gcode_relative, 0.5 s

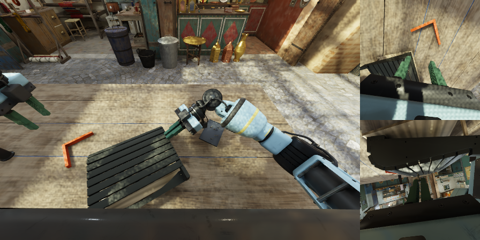R 449 45 145, -42 78 -47, -88 -47 0, 6. L 434 437 256, 0 0 -100, 100 6 0, 46. Base. Head 0 50. Camera 194 0 537, 64 0 -77, 0 -100 0

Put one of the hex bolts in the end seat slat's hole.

T1 G91 G1 X23.5 Y15.2 Z-6.8 A0.0 B0.0 C-0.5 S0.0
